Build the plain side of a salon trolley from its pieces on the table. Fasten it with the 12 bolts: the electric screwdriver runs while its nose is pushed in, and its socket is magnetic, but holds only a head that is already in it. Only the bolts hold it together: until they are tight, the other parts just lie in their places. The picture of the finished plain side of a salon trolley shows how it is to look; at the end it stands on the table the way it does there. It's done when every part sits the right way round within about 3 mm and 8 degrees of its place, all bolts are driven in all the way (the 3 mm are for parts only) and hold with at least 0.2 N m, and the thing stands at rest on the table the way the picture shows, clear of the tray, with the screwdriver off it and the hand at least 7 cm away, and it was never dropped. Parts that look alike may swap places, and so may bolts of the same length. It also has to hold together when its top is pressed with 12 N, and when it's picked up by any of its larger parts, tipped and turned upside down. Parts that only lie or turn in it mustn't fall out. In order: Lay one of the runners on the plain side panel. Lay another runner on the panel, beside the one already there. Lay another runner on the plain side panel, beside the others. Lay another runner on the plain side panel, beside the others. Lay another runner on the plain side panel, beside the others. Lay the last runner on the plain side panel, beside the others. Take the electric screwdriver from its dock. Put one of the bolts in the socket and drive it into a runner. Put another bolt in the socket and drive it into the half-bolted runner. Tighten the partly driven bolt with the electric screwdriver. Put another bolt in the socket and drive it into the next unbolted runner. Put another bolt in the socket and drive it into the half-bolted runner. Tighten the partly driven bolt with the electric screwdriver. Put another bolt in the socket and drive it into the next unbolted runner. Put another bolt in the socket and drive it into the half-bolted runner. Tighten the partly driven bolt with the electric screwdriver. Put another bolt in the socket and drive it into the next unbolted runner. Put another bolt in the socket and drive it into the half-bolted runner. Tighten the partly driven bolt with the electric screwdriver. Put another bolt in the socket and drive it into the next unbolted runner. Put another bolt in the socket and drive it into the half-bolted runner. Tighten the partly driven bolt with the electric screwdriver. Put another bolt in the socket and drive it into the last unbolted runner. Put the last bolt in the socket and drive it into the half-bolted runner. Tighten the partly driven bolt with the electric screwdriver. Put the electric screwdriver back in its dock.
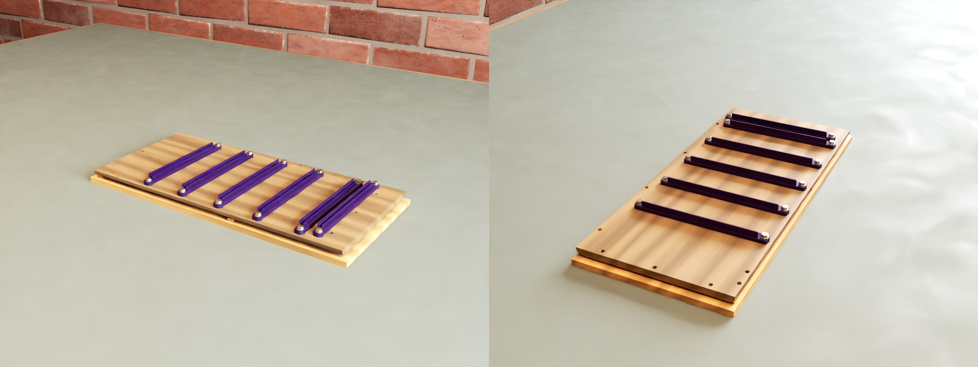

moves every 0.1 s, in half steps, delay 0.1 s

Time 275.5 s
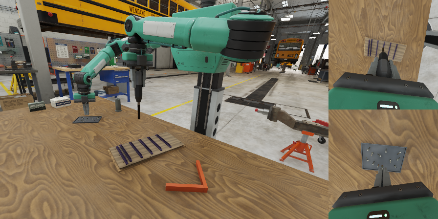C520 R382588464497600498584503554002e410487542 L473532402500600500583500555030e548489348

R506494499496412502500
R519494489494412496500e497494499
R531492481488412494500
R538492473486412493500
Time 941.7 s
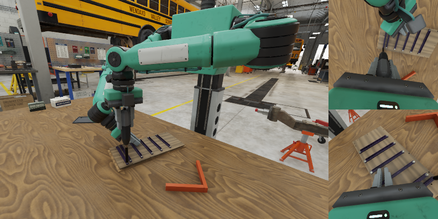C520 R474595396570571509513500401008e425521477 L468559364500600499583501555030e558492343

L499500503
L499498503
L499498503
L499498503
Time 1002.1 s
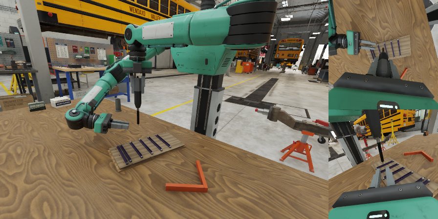C520 R460575401598517512512500401016e428527477 L472538403499600500599501515030e547482347

R503516521508540527500 L496500497500496500500
R525522528509550529500e461486623 L482510491500488500500
R534524528508552527500 L463522478500478500500
R538528528508554525500 L445534464500466500500
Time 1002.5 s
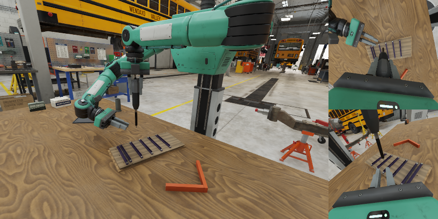C520 R461580406590538480475507403016e419523503 L468541400500600500597500524030e545483348

R539530530509556523496 L437542457499462503500
R537526531506556522500 L435542458499462503500
R537522527504554518494 L446534466499466503500
R539520517502550514500 L465520477498476501500
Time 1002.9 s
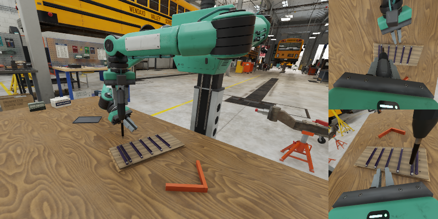C520 R469587412568553449437505422007e417519524 L454551391500600500587501550030e539488354

R542518504502544513500e480466496 L480510485500486500500
R546508480500528509500 L491504491
R549502454499514503500e490492427 L500500496501498502500
R546506449e510526442
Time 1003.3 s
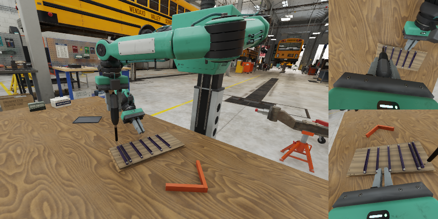C520 R478590408551557435421501438007e413514516 L451553389500600500583501555030e537489355

R536514460501502502500 L503494501
R525520477
R511522490
R504518498
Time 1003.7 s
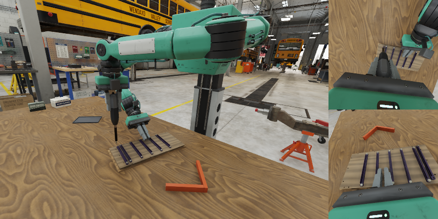C520 R483594402550557435421500439007e417520510 L451553390499600500583501555030e537489355

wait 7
L503496501
hold
hold
hold
hold
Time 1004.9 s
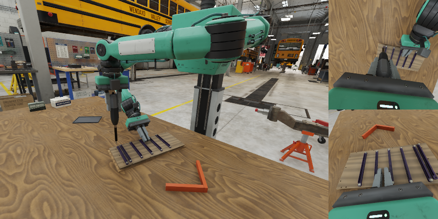C520 R483595402550557435421500439007e417520510 L451553389499600500583501555030e537489355

hold
hold
hold
hold
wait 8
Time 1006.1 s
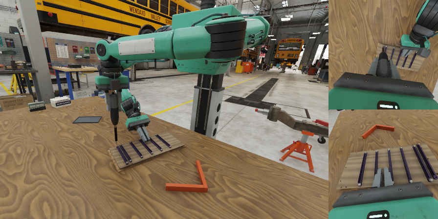C520 R483595402550557435421500439007e417520510 L451553389499600500583501555030e537489355

hold
hold
hold
hold
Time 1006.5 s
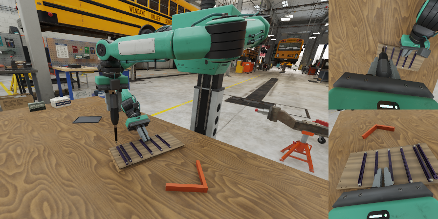C520 R483595402550557435421500439007e417520510 L451553389499600500583501555030e537489355

hold
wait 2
L503500501
L504502503
L506504504
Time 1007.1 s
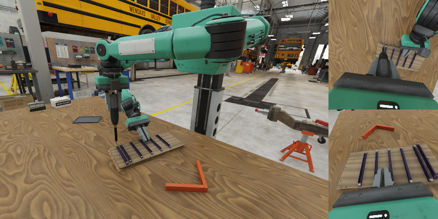C520 R483595402550557435421500439007e417520510 L450553389499600500583501555030e537489355

L505506502
L505508502
L505506502
L504506503
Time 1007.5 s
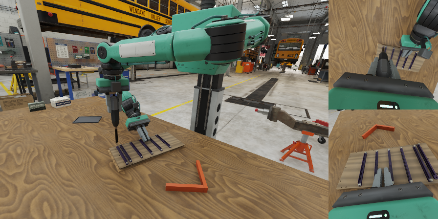C520 R483595402550557435421500439007e417520510 L451555390499600500583501555030e538491355

L503506501
L503504501
L504502500
L503504501
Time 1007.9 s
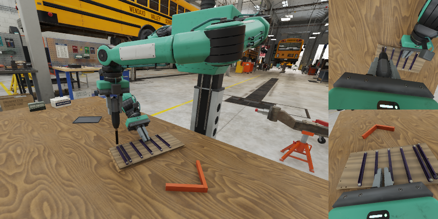C520 R483595402550557435421500439007e417520510 L451557390499600500583501555030e537491356

L503504501
R504498500500500500500 L503496501
L503500501
hold
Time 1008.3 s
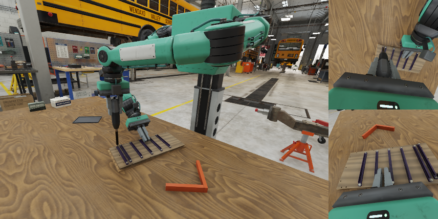C520 R483595402550557435421500439007e417520510 L451558390499600500583501555030e537492356

hold
hold
hold
hold
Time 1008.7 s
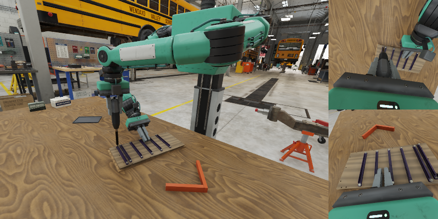C520 R483595402550557435421500439007e417520510 L451558390499600500583501555030e537492356

hold
hold
hold
hold
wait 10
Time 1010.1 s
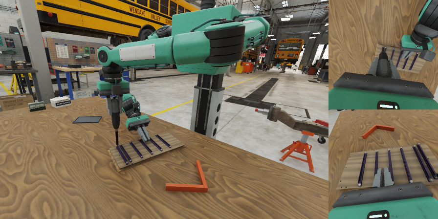C520 R483595402550557435421500439007e417520510 L451558390499600500583501555030e537492356

hold
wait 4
L502500499
L501500497
L500500496
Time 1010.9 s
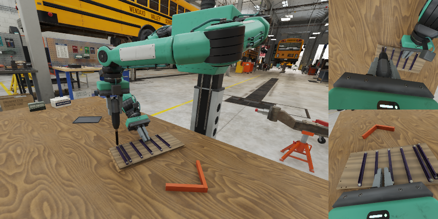C520 R483595402550557435421500439007e417520510 L451558390500600500583501555030e537492356

hold
L499500498
hold
L502498499
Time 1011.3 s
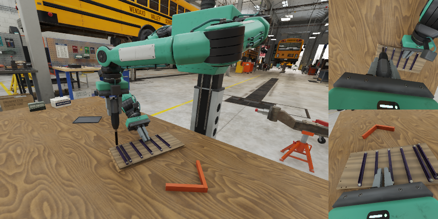C520 R483595402550557435421500439007e417520510 L451558390500600500583500555030e537492356

hold
L504494500
L505496502
L504502503
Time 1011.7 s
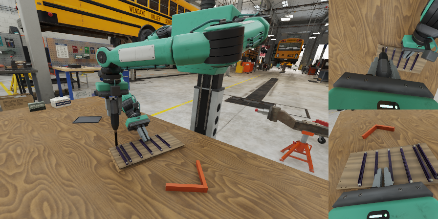C520 R483595402550557435421500439007e417520510 L450558389499600500583501555030e537492356

L504504503
L504502503
L503500501
L503502501
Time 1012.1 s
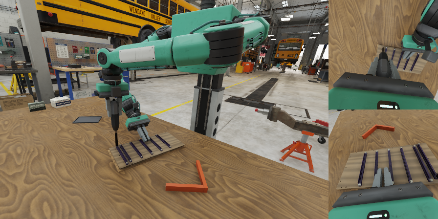C520 R483595402550557435421500439007e417520510 L451559390499600500583501555030e537492356

hold
L503504501
L504506500
L503496501
hold
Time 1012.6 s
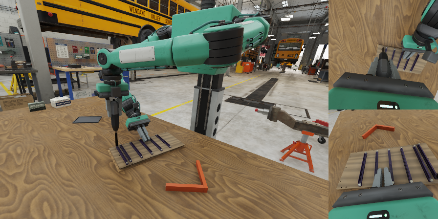C520 R483595402550557435421500439007e417520510 L451560390499600499583501555030e537492356

hold
hold
hold
hold
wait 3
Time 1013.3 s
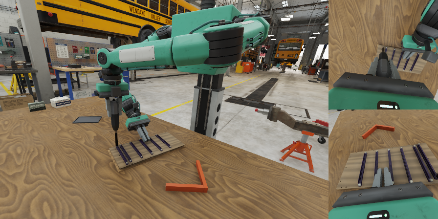C520 R483595402550557435421500439007e417520510 L451559390499600499583501555030e537492356

hold
hold
hold
hold
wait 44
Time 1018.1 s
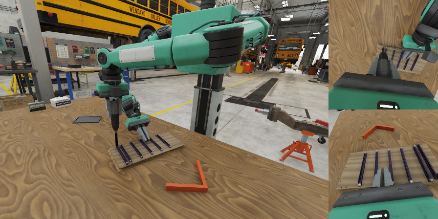C520 R483595402550557435421500439007e417520510 L451559390499600499583501555030e537492356

hold
hold
hold
hold
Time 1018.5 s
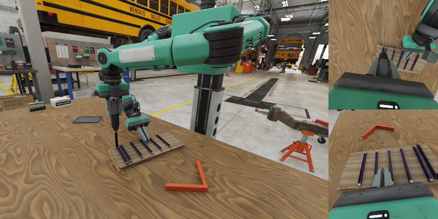C520 R483595402550557435421500439007e417520510 L451559390499600499583501555030e537492356

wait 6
L504498500
R504502500 L504502500
R504504500 L504506500
L502510499
L502512499
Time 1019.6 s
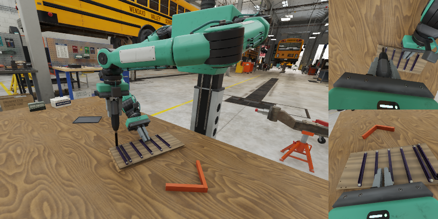C520 R483595402550556435421500439007e417520510 L451560390499600499583501555030e537493356

hold
hold
hold
hold
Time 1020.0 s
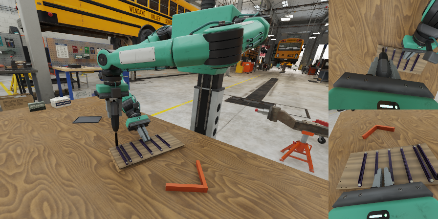C520 R483595402550556435421500439007e417520509 L451560390499600499583501555030e537493357

hold
L504508500
hold
hold
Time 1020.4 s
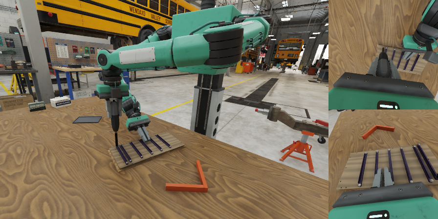C520 R483595401550556435421500439007e417520509 L451560390499600499583501555030e537493356

hold
hold
hold
hold
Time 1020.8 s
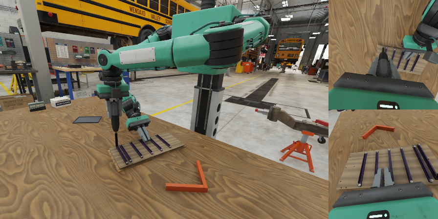C520 R483595401550556435421500439007e417520509 L451561390499600499583501555030e537493356

hold
hold
hold
L504508500
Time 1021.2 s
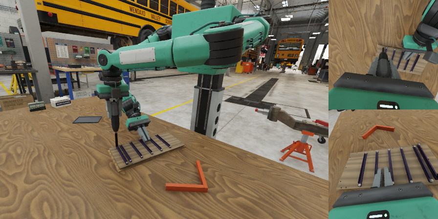C520 R483595401550556435421500439007e417520509 L451561390499600499583501555030e537493356

hold
hold
hold
hold
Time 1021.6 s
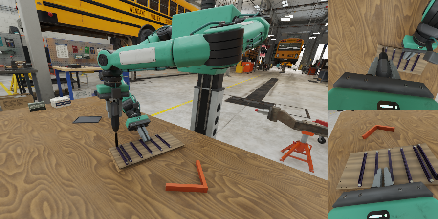C520 R483595401550556435421500439007e417520509 L451561390499600499583501555030e537493356

L503508501
hold
hold
L504508498
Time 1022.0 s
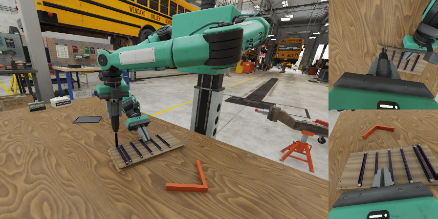C520 R483595401550556435421500439007e417520509 L451561390499600499583501555030e537493357

hold
hold
hold
hold
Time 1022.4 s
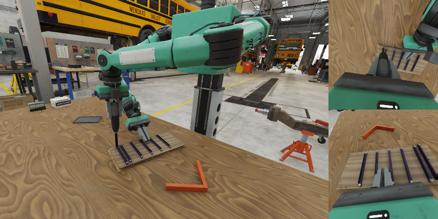C520 R483595401550556435421500439007e417520509 L451561390499600500583501555030e537493357

hold
hold
hold
hold
